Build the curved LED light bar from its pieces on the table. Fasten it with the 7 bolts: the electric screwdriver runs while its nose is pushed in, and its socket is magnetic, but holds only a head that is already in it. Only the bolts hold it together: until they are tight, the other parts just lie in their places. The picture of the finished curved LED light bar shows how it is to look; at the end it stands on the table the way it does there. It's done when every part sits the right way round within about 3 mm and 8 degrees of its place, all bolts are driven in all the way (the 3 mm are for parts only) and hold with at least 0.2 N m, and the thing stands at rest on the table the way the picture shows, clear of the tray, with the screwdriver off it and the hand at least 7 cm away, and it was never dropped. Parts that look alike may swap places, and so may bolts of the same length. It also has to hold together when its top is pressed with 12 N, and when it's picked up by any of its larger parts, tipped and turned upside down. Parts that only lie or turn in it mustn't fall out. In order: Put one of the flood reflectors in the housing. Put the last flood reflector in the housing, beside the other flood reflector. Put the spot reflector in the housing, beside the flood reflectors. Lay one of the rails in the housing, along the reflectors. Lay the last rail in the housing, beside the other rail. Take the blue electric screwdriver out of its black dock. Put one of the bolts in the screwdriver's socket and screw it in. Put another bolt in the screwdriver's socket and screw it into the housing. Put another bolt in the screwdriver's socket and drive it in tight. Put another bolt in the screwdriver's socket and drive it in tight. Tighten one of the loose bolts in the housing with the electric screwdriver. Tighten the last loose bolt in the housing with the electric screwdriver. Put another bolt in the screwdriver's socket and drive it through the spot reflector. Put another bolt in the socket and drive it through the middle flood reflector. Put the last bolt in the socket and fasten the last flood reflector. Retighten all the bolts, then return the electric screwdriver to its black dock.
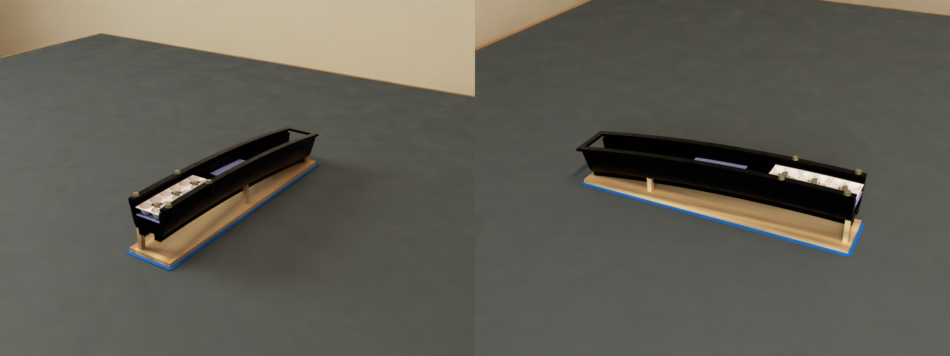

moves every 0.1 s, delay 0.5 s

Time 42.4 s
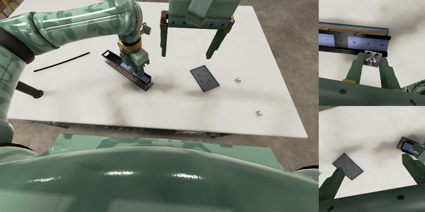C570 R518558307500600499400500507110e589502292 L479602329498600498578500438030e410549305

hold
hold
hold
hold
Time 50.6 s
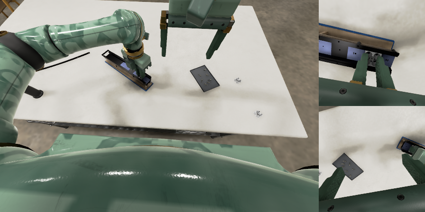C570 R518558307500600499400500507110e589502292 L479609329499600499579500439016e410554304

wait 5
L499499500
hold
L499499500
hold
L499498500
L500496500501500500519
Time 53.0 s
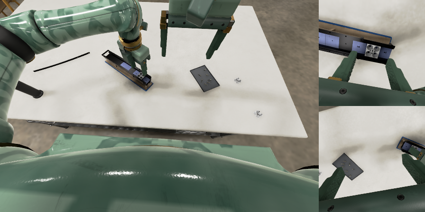C570 R518558307500600499400500507110e589502292 L478600329499600500579500439056e409548305

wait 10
L500501500
L500502500500500500486
L501505499
L501507499500500500485
L500509499
L500510499500500500486
L500510499
L501509499
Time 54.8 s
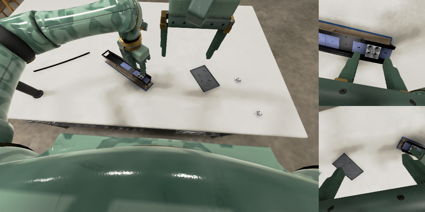C570 R518558307500600499400500507110e589502292 L478601329499600500579500439042e409548305

L501507499
L501505500
L500503500
hold
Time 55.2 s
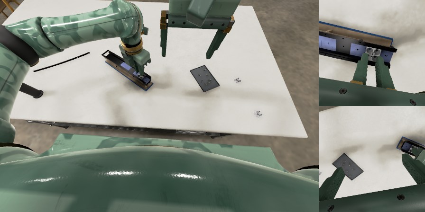C570 R518558307500600499400500507110e589502292 L478606329499600499579500439016e409551304

hold
hold
hold
hold
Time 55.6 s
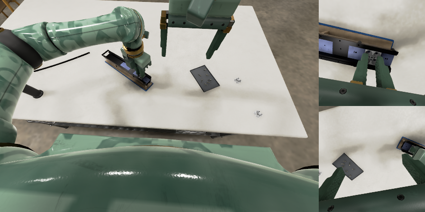C570 R518558307500600499400500507110e589502292 L479608329499600499579500439016e410553304

L500500499
L500501499
hold
L500501500
L500501500
L500501499
L500501499
L500501499
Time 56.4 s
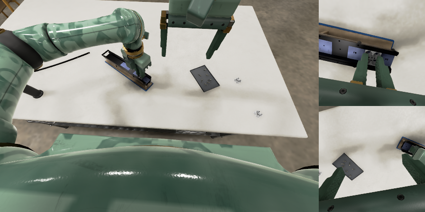C570 R518558307500600499400500507110e589502292 L479609328499600499579500439016e410553304

L500501500
L500499500
hold
hold
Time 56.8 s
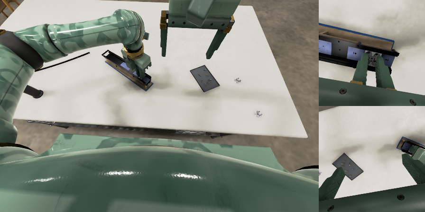C570 R518558307500600499400500507110e589502292 L479609328499600499579500439016e410554304

L500500499
hold
hold
hold
L499500500
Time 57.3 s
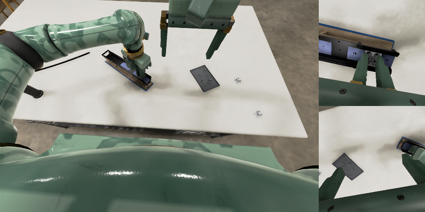C570 R518558307500600499400500507110e589502292 L479609328499600499579500439016e410553304

hold
L499500501
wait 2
L500498499
L500496499
L500493500500500500519
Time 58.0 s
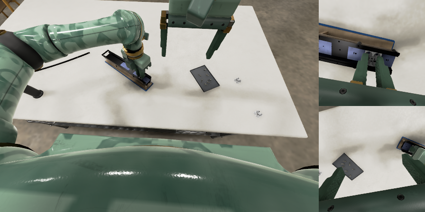C570 R518558307500600499400500507110e589502292 L478610329499600499579500439016e409554304

L500489500
L500484500500500500523
L500479500
L500481500
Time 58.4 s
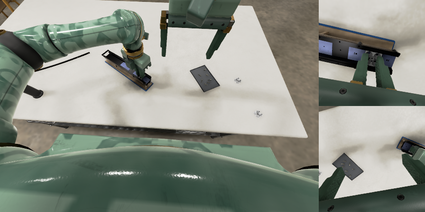C570 R518558307500600499400500507110e589502292 L478609329499600499579500439018e409553304

hold
L500497499
hold
hold
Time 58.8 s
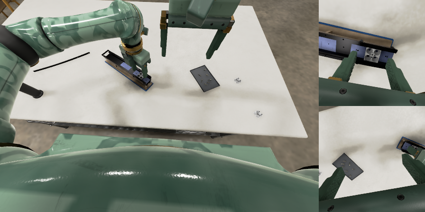C570 R518558307500600499400500507110e589502292 L478602329499600500579500439056e409549305

hold
hold
hold
hold
hold
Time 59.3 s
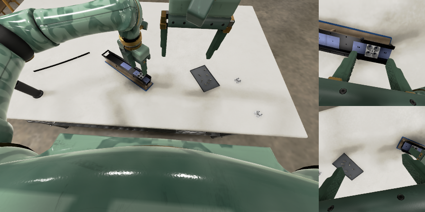C570 R518558307500600499400500507110e589502292 L478600329499600499579500439056e409547305

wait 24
R503501500500503500500 L496499500500503500500
R508504501500507500494 L490497501500507500500
R517510503500514500500 L481494503500514500500
R527516506500521500492 L471490505500521500500
R535521508500529500500 L461487507500528500500
R540525511500534500494 L454486509500534500500
R543527513500537500500 L451486509500536501500
R544526514500538500493 L451487509500536501500e473503479
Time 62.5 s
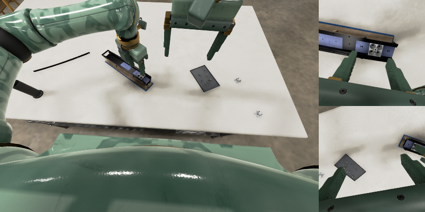C570 R523561308500600499402500522097e592504291 L472599330499600499569500428056e406547304

R545526512500538499500 L456488508501532501500
R545527511500538499494 L463490506500527501500
R545527511500538500500 L476493503500518501500
R546527511500538500494 L489497501
